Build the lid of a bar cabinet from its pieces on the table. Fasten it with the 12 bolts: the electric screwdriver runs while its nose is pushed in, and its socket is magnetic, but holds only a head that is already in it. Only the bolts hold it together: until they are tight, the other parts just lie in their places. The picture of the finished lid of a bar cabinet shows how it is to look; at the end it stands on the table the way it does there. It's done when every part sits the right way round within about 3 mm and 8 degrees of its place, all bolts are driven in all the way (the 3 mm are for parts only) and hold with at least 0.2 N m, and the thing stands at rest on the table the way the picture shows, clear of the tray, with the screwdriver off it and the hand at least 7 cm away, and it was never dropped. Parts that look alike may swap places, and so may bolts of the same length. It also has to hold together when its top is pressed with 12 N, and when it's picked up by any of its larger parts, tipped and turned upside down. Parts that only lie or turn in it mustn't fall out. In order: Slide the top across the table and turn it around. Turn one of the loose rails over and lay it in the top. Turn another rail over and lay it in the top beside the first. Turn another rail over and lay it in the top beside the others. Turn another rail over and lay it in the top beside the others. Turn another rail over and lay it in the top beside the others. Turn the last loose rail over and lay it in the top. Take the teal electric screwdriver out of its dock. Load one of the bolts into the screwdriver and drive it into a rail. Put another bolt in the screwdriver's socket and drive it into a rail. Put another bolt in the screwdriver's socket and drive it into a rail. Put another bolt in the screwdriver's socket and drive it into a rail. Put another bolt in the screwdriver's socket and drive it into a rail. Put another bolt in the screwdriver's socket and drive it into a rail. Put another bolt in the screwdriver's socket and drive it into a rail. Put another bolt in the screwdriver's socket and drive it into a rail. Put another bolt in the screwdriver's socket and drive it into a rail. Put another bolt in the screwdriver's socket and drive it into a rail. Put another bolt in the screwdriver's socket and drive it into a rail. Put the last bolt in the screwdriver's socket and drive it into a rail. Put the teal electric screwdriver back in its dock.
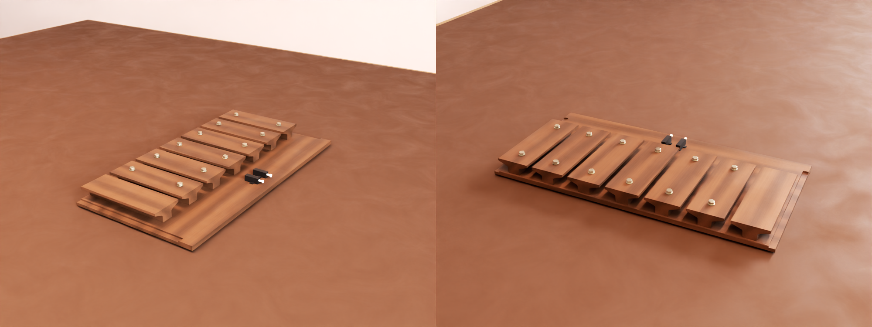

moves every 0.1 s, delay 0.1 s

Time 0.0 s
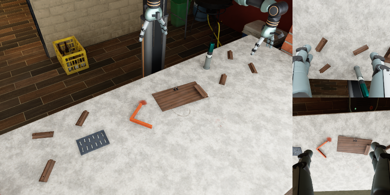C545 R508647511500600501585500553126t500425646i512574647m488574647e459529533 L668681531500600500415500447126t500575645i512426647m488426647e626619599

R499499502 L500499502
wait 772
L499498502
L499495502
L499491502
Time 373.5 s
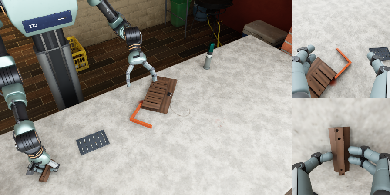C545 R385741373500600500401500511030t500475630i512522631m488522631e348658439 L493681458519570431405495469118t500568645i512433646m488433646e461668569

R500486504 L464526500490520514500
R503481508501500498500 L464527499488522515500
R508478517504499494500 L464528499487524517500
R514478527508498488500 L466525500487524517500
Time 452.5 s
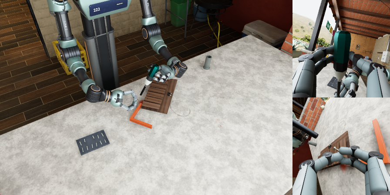C545 R487718459590542511475570433000t500495628i512504630m488503630e392679519 L508673463435460435438478576027t500523645i512479646m488478646e506672566

R500499503491518498500 L494508502
R500499503491518498500 L494508501
R500499502493516498500 L495507501
R500499501495512498500 L496504500
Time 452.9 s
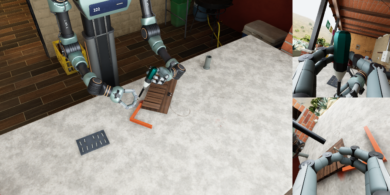C545 R487718459590540484461563433000t500495628i512504630m488503630e391680533 L505677463435460435438478576027t500523645i512479646m488478646e506672565

R500499501496508499500 L497502500
R499498500498505500500 L498500500
R499499501499502500500
hold
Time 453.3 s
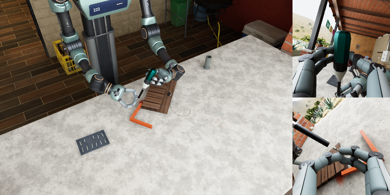C545 R487718458589538475456561435000t500495628i512504630m488503630e392679538 L505678463435460435438478576027t500523645i512479646m488478646e506672565

hold
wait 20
R501497500
R503495500
R503494501
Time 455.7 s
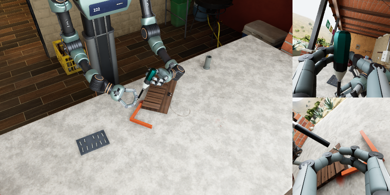C545 R487717458589538475456561434000t500495628i512504630m488503630e392679538 L505678463435460435438478576027t500523645i512479646m488478646e506672565

R501494502
R500496502
R501497502
hold
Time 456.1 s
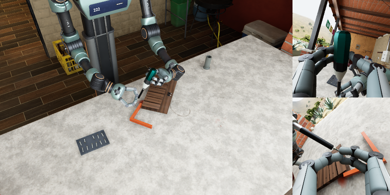C545 R488716458589538475456561434000t500495628i512504630m488503630e393679539 L505678463435460435438478576027t500523645i512479646m488478646e506672565

R501498501
R500498501
R500498501
R500497501
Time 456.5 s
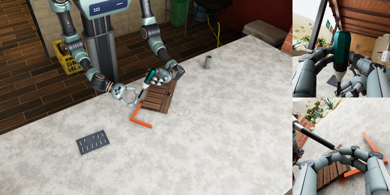C545 R488715458589538475456561434000t500495628i512504630m488503630e393679539 L505678463435460435438478576027t500523645i512479646m488478646e506672565

hold
R500497501
Rm500497498
hold
hold
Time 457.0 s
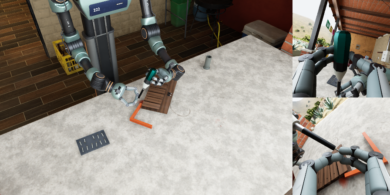C545 R488715459589538476456561434000t500495628i512504629m488503630e393679539 L505678463435460435438478576027t500523645i512479646m488478646e506672565

hold
hold
hold
hold
R500498501
hold
hold
hold
hold
hold
hold
hold
hold
hold
hold
Li500522493
hold
hold
Li500522492
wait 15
Lt500473488
hold
hold
R500499501i500498499m500498499
Rt500499500i500501500m500501500
Rt500495501i500506501m500506501
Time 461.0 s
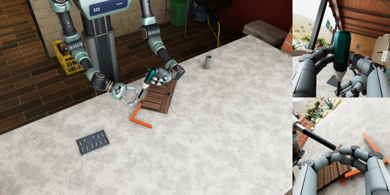C545 R489715459589538476456561434000t500495628i512504630m488503630e393679539 L505678463435460435438478576027t500523645i512479647m488478646e506672565

Rt500493501i500507501m500508501
Rt500494501i500507501
Rt500495500i500504500 L499498501
Rt500498500i500501500
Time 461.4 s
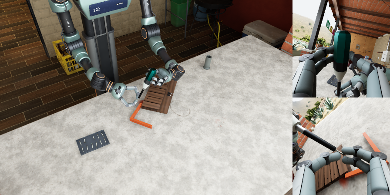C545 R489714459589538475456561434005t500489629i512510631m488510631e393679539 L505678463435460435438478576027t500523645i512479647m488478646e506672565

hold
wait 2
R497498501t500501500 L500496501
R494497502 L503492502
R487496501498499502500 L507489507500500499500
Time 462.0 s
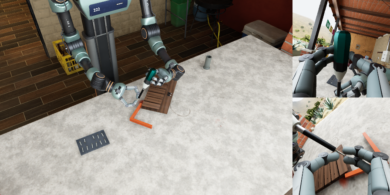C545 R488714459589538475456561434007t500487629i512511630m488511631e393679539 L505678463435460435438478576027t500523645i512479647m488478646e506672565

R478495497494498506500 L511488517500499498500
R471496490488495512500 L515492529501497497500
R468499482481490520500 L518499540502495496500
R468500474475485526500 L520504547502493495500
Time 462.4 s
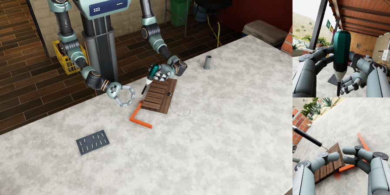C545 R479713456585546475453547425006t500488629i512511630m488511631e384679535 L511675471436463433435479573027t500523645i512479647m488478646e507676577

R472501472474482528500 L518507549502492494500
R474503473475480529500 L518508550503492493500
R475504475477478530500 L520507552503491491500
R476505478480476529500 L521505552503491491500
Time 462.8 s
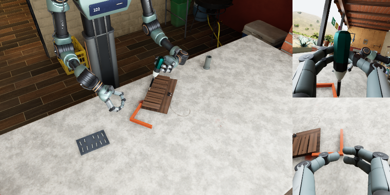C545 R466715444569568475467499406006t500488629i512511630m488511631e382679523 L519678491440473424426483565027t500523645i512479647m488478646e510677603

R477504479482474529500 L520505552503492491500
R477505478483472529500 L519506551503492491500
R478504478486471529500 L517507550503492491500
R477505477488469529500 L517509550504493491500
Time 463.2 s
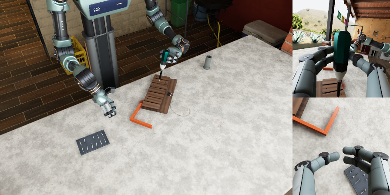C545 R458717436549584477505471404006t500488629i512511630m488511631e385678515 L527681509446483417417490556027t500523645i512479647m488478646e516671622

R476506477491468528500 L517510548503494492500
R474508475494467528500 L517511544502495494500
R473510472497468527500 L513514535501497496500
R473513472498470524500 L508515524501498497500
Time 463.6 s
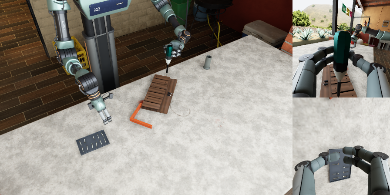C545 R447721426522596481557472423006t500488629i512511630m488511631e392675504 L535686529453493412412497547027t500523645i512479647m488479646e525656642

R478516477500477517500 L502512511
R484516485500486511500 L499508504
R491513493500494505500 L498503501
R496509499
